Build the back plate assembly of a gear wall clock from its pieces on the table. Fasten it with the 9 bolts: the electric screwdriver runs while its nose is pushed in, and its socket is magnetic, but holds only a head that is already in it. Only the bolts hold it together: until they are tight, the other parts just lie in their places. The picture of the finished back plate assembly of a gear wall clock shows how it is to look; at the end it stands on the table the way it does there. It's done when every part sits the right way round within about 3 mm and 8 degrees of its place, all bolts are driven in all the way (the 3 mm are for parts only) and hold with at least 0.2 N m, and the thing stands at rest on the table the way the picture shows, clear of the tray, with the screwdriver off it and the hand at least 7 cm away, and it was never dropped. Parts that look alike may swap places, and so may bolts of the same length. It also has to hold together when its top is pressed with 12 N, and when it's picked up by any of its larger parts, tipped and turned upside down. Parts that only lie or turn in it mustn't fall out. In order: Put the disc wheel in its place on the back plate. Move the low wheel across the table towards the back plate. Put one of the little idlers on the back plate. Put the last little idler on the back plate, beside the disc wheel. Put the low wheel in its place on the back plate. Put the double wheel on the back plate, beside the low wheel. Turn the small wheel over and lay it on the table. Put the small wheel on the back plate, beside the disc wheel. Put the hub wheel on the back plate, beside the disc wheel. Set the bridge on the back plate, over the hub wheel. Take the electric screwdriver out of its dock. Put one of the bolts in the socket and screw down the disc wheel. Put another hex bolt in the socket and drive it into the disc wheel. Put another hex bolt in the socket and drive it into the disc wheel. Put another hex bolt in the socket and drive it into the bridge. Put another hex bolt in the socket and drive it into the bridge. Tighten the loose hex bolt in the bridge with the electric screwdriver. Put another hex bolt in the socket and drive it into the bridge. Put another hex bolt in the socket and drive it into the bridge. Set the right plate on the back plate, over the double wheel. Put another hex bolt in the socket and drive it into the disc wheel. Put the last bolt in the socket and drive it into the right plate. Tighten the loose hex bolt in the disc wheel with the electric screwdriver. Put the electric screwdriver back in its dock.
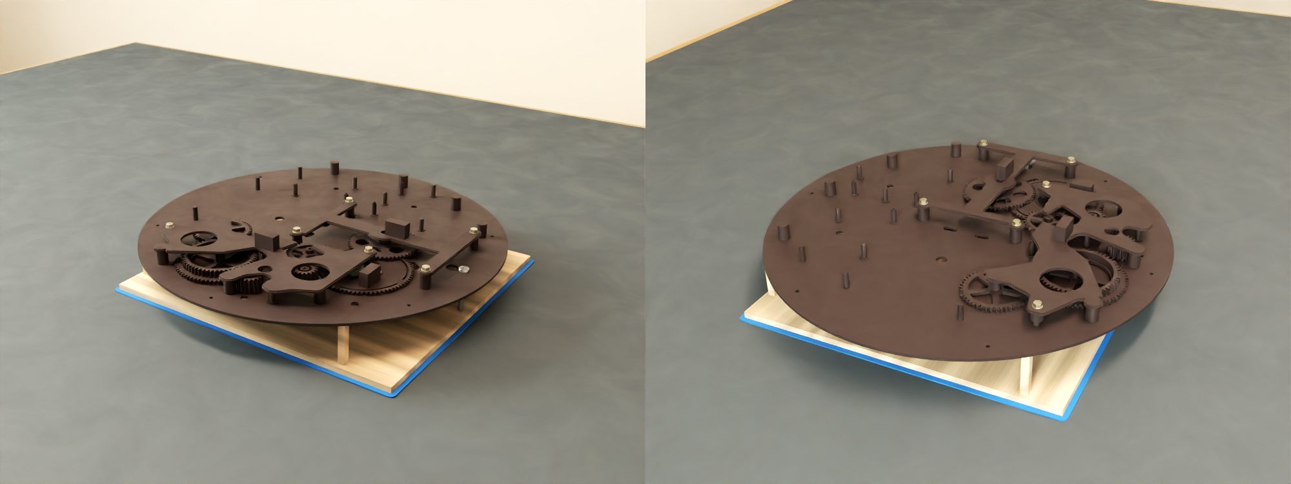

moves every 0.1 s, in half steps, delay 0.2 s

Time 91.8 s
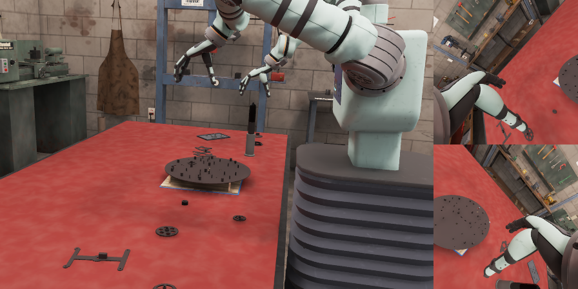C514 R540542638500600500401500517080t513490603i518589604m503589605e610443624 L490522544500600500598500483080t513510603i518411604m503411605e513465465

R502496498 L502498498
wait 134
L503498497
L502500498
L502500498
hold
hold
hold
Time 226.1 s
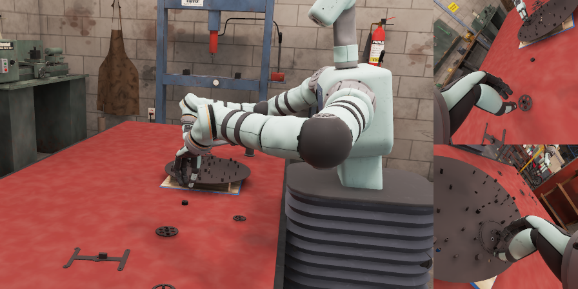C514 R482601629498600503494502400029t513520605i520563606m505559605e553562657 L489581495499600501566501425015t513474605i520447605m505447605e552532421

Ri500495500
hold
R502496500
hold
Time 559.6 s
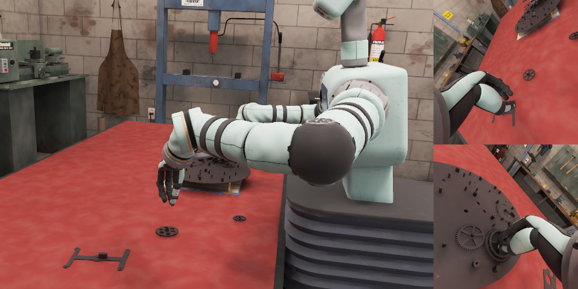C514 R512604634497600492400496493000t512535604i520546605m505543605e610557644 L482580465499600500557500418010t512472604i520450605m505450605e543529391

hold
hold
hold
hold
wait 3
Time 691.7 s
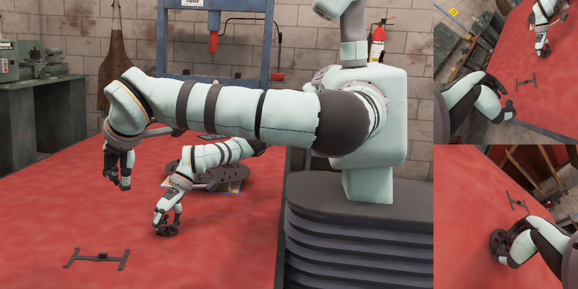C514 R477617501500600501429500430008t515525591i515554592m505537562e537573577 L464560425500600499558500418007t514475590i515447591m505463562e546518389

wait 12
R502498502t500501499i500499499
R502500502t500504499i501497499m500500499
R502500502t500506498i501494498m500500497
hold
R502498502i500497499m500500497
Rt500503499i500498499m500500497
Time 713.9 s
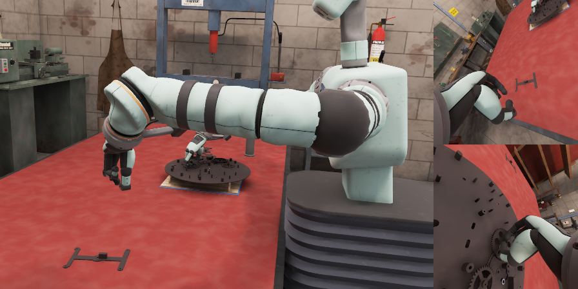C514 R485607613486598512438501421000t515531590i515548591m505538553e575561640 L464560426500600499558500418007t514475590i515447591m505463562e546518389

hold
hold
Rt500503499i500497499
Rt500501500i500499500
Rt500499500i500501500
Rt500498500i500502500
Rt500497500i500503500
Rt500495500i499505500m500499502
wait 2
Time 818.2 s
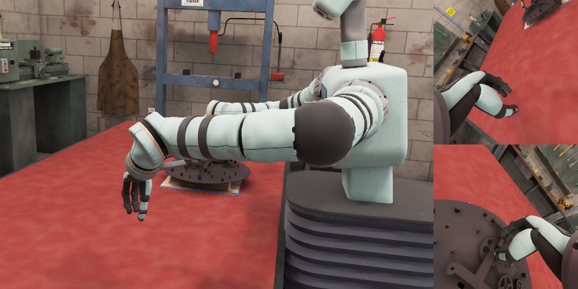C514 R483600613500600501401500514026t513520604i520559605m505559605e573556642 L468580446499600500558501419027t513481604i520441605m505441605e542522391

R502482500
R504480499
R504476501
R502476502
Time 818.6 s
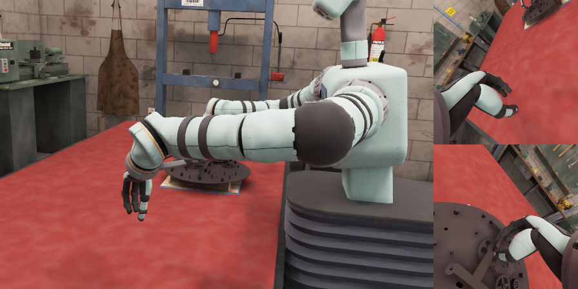C514 R483597613500600501401500514026t513520604i520559605m505559605e573554642 L468580446499600500558501419027t513481604i520441605m505441605e542522391

hold
hold
hold
hold
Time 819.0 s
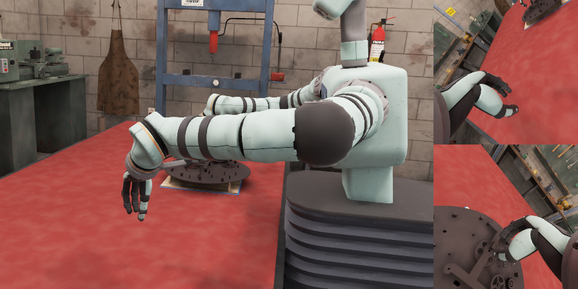C514 R483594613500600501401500514026t513520604i520559605m505559605e573553643 L468580446499600500558501419027t513481604i520441605m505441605e542522391

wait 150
R502492500 L502492500
R502480502500500502500e500482498 L502480500e502508500
R502468502e502466498 L504468499e504510501
R502468500e499466494 L504470499e505508503
L504486499e499516504
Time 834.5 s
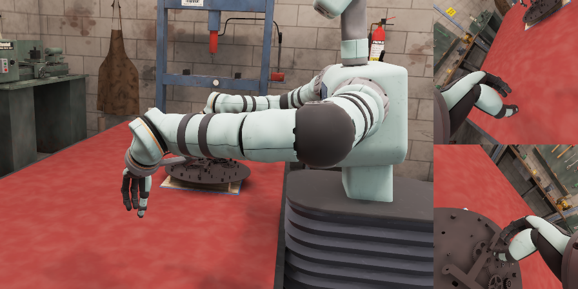C514 R483591614499600501401499514026t513520604i520559605m505559605e574548643 L468576446499600500558501419027t513481604i520441605m505441605e543523391

hold
R500500500500500498500 L498500502
R500496502
hold
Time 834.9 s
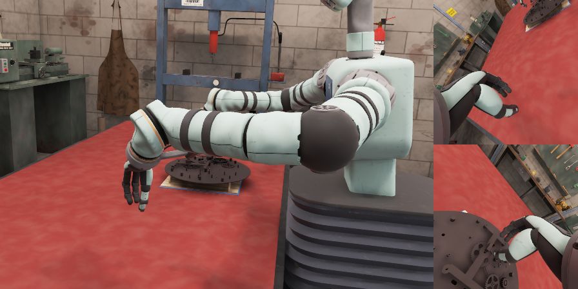C514 R483589613500600501401500514026t513520604i520559605m505559605e573547642 L468575446499600500558501419027t513481604i520441605m505441605e543525391

hold
hold
hold
hold
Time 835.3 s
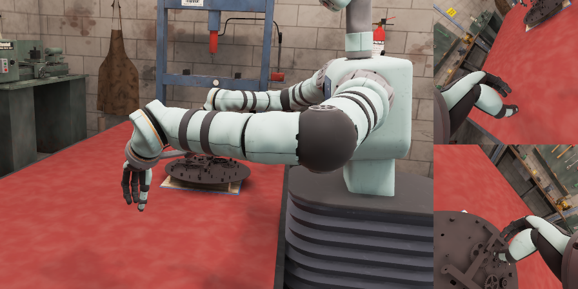C514 R483589613500600501401500514026t513520604i520559605m505559605e573546643 L468575446499600500558501419027t513481604i520441605m505441605e543524391

hold
hold
hold
hold
R504488497500498500500
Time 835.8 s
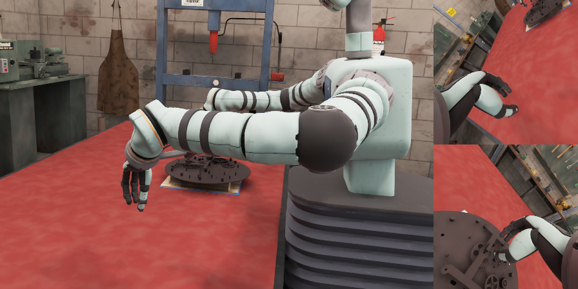C514 R483589613500600501401500514026t513520604i520559605m505559605e573546642 L468575446499600500558501419027t513481604i520441605m505441605e543524391

R507470495500496500500
R513452492500488502500
R516440487500476500500
R518428485498468500500
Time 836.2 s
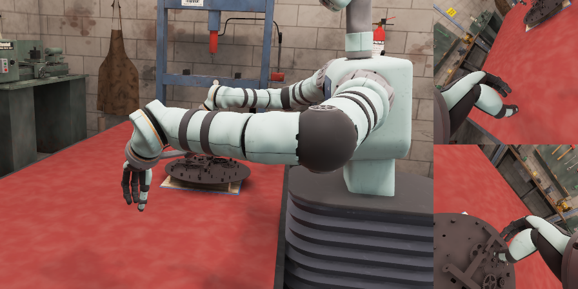C514 R484584612500600501400500509026t513520604i520559605m505559605e574543644 L468575446499600500558501419027t513481604i520441605m505441605e543524391

R520416485498462500500
R523410482500458500500
R525410482500458500500
R524414484498460500500
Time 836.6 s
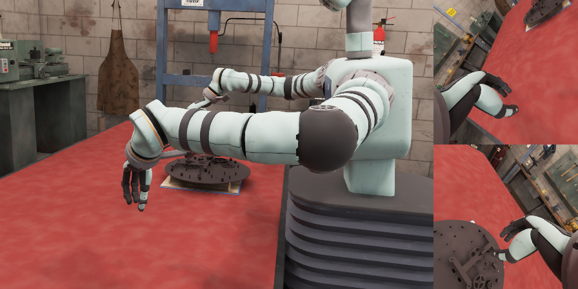C514 R488567609499600501402499482026t513520604i520559605m505559605e576532647 L468575446499600500558501419027t513481604i520441605m505441605e543525391

R520422485498462498500
R516432485498468498500
R512438488498472500500
R508444489500476500500
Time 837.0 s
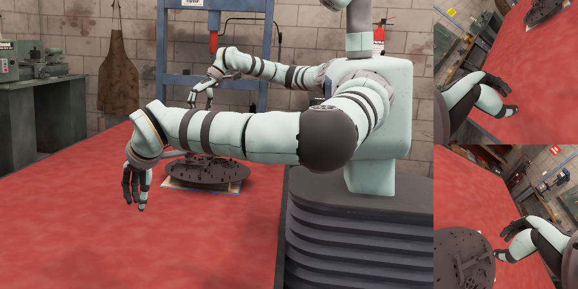C514 R492550605499600500411499455026t513520604i520559605m505559605e576524649 L468575446499600500558501419027t513481604i520441605m505441605e543525391

R507454491500480500500
R505468495500486500500
R504484497
hold
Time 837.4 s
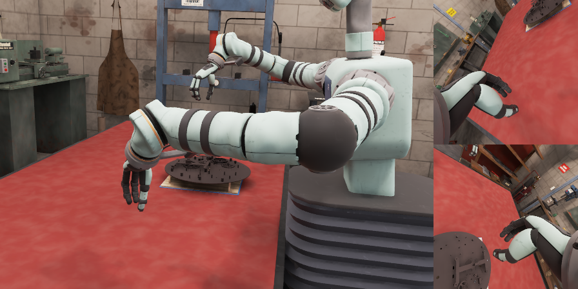C514 R493541603499600500418499442026t513520604i520559605m505559605e574521648 L468575446499600500558501419027t513481604i520441605m505441605e543525391

hold
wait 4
B499497500
B498492500
B497485500
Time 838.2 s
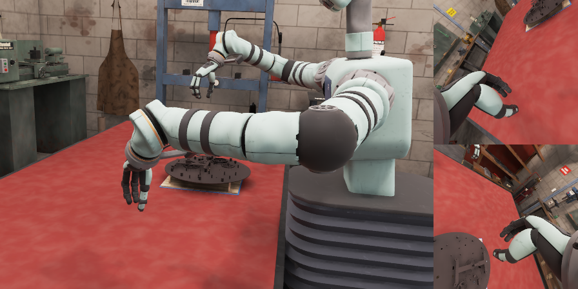C514 R493540603499600500419499442026t513520604i520559605m505559605e574520649 L468575446499600500558501419027t513481604i520441605m505441605e543524392

B496477500
R506498509498500500500 B494470500
B493465500
B492459500
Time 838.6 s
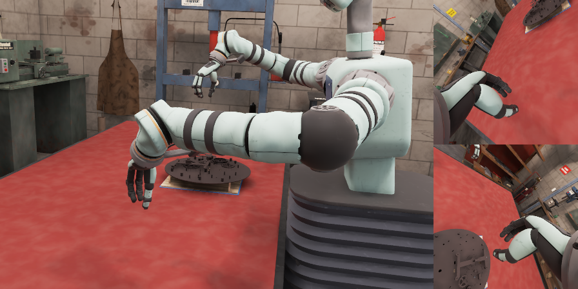C514 R496540610499600500419500442026t513520604i520559605m505559605e578520658 L470575454499600501558501419027t513481604i520441605m505441605e547524401

B490453500
B489448500
B489443500
B488440500
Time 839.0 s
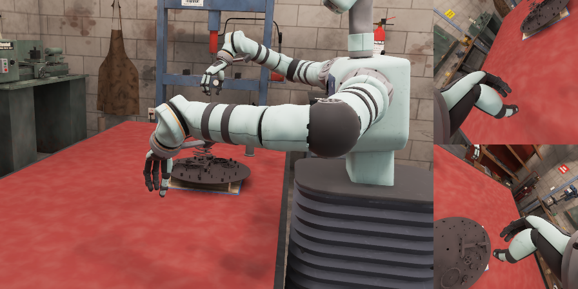C514 R503540629499600500419499442026t513520604i520559605m505559605e585520677 L478575472499600500558501419027t513481604i520441605m505441605e554524420

B487437500
B487434500
R502498502 B487432500
B486430500
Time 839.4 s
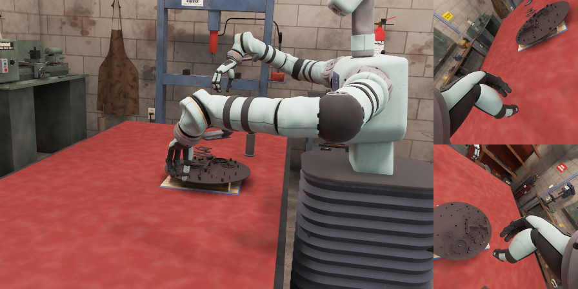C514 R513540655499600500419499442026t513520604i520559605m505559605e595520704 L488575498499600500558501419027t513481604i520441605m505441605e564524447

B486430500
B486431500
B486432500
B486434500
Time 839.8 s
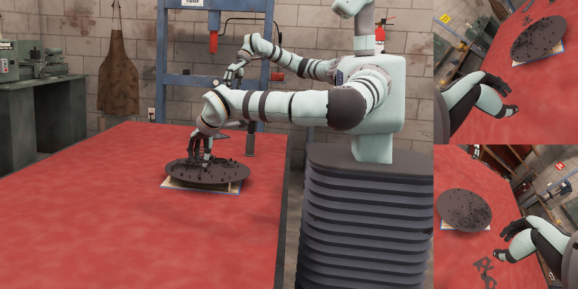C514 R524540685499600500419499442026t513520604i520559605m505559605e606521733 L499575528499600500558501419027t513481604i520441605m505441605e576524476

B487437500
B488439500
B488443500
B489448500
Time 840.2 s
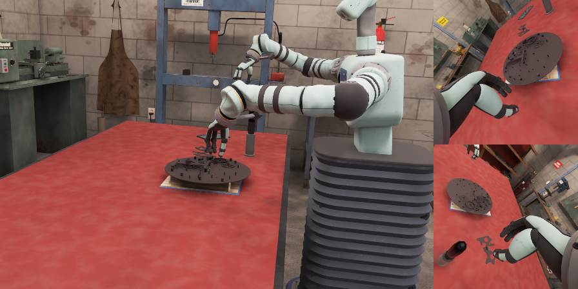C514 R535540712499600500419499442026t513520604i520559605m505559605e617521760 L509574556499600500558501419027t513481604i520441605m505441605e586525503

B491453500
B492458500
B493464500
B494470500
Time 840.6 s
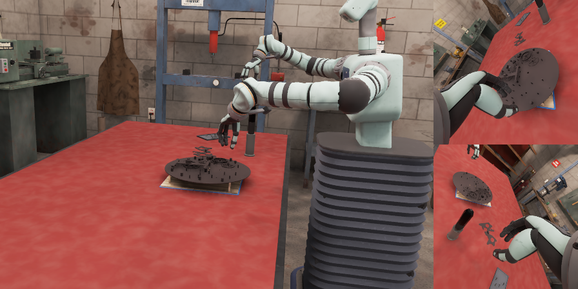C514 R543540734499600500419499442026t513520604i520559605m505559605e624521781 L518574577499600500558500419027t513481604i520441605m505441605e594525524

B495477500
B497484500
B498491500
hold
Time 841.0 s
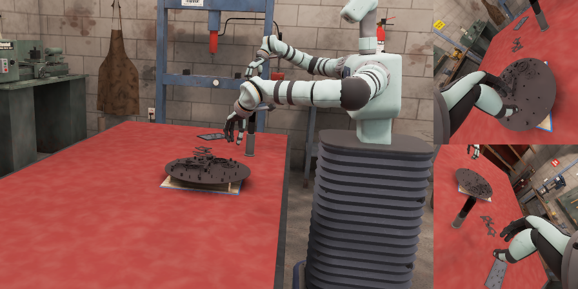C514 R548541746499600499419499442026t513520604i520559605m505559605e628521791 L522574589499600500558500419027t513481604i520441605m505441605e598525534

hold
hold
hold
hold
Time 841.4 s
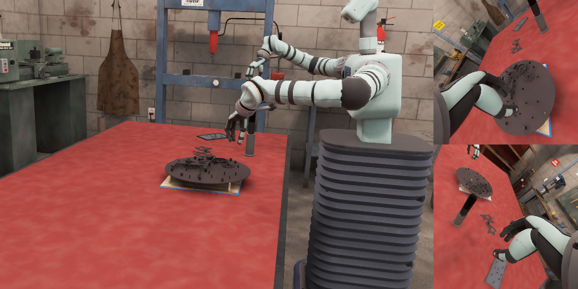C514 R548540746499600500419499442026t513520604i520559605m505559605e629521792 L522575590499600500558501419027t513481604i520441605m505441605e598525535

hold
hold
hold
hold
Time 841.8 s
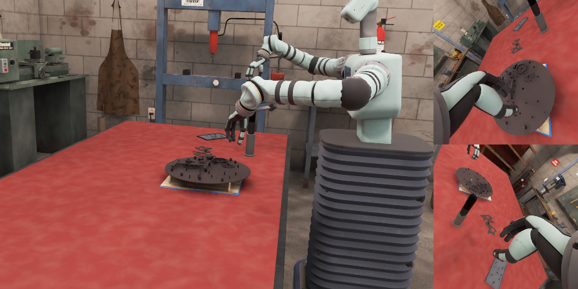C514 R548540747499600500419499442026t513520604i520559605m505559605e629521791 L523575590499600500558501419027t513481604i520441605m505441605e598524534

hold
hold
hold
hold
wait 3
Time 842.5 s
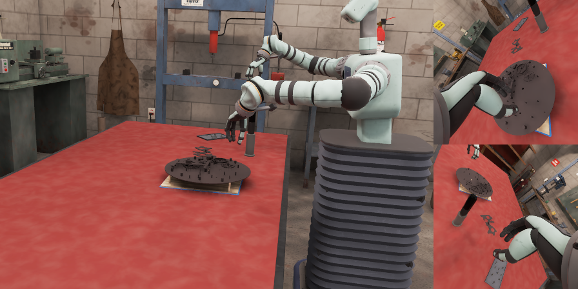C514 R548540747499600500419499442026t513520604i520559605m505559605e629521791 L523575590499600500558501419027t513481604i520441605m505441605e598524534

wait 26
Lt500502501i500496501m500499501
Lt500511502i500487502m500492502
Lt500521501i499477501m499481502
Lt500525498i498476498m498477500
Lt500519497i498483497m498478498
hold
hold
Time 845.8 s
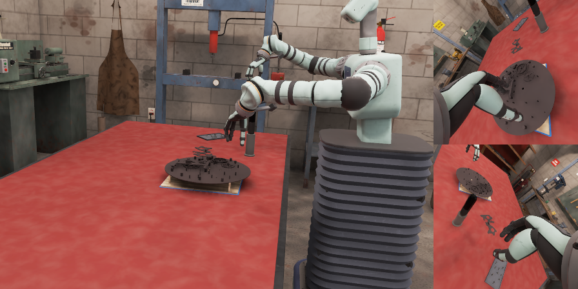C514 R548540747499600500419499442026t513520604i520559605m505559605e629521791 L523575590499600500558501419072t512503605i519416606m504420607e598524534

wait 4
Ri500501500
Rt500495501i499507501m500495497
Rt499486502i497517502m499483486
Rt500476500i497524500m499479471
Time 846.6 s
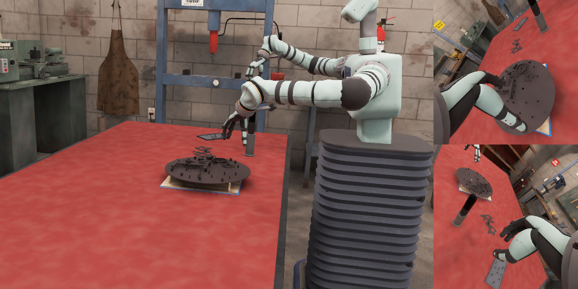C514 R548540747499600500419499442027t513519604i520559605m505559605e629521791 L523575590499600500558501419080t512510603i518411604m503411605e598524534

Rt500475498i494522498m500484464
Ri495514497m501494476
Rm501500487
Rm501500495
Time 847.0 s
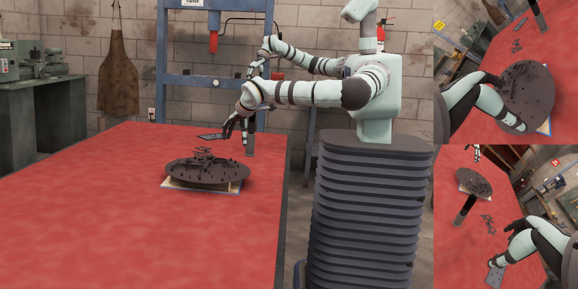C514 R548540747499600500419499442053t513495605i516585605m504536571e629521791 L523575590499600500558501419080t512510603i518411604m503411605e598524534

Rm500500497
hold
Rm500500499
hold
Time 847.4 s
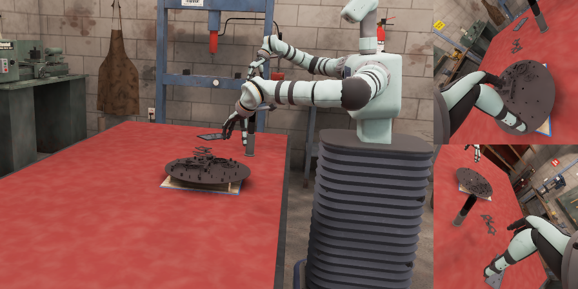C514 R548540747499600500419499442060t513490603i513589604m505537562e629521791 L523575590499600500558501419080t512510603i518411604m503411605e598524534

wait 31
R502496514
R503494532
R503494544
R502494550
R503496552 L509498517496498503500
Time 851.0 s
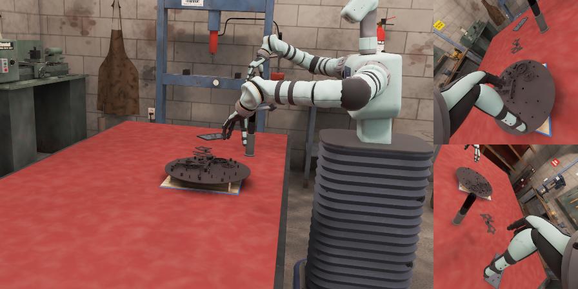C514 R548540751499600500419499442060t513490603i513589604m505537562e631520792 L523575590499600500558501419080t512510603i518411604m503411605e598524534

R503498552 L516500536491496508500
R504500546502500500500 L523500555485492517500
R504498536 L532502570478488524500
R503496520 L538504583471486531500
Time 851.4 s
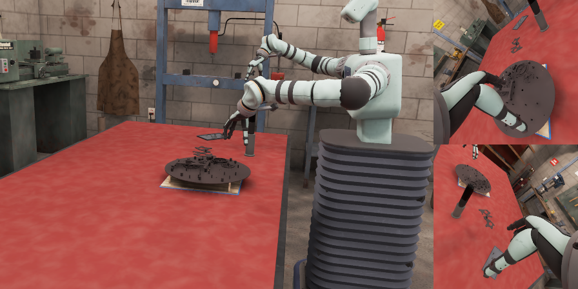C514 R548540762499600500419499442060t513490603i513589604m505537562e634519793 L524575595495600495560499420080t512510603i518411604m503411605e597523535

L542506592467484536500
R500498500 L540504597468480538500
L536504595468480538500e417602597
L536502593468480538500
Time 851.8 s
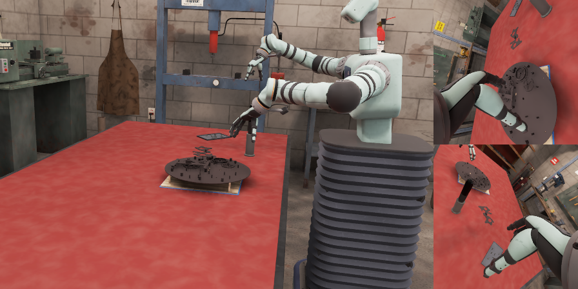C514 R549540766499600500419500442060t513490603i513589604m505537562e634519793 L532577613474592471569497428080t512510603i518411604m503411605e586534543

L538502593466482538500
R504496499 L540500593467498536500
L542502592471514531500
L543504586474528527500e481522584
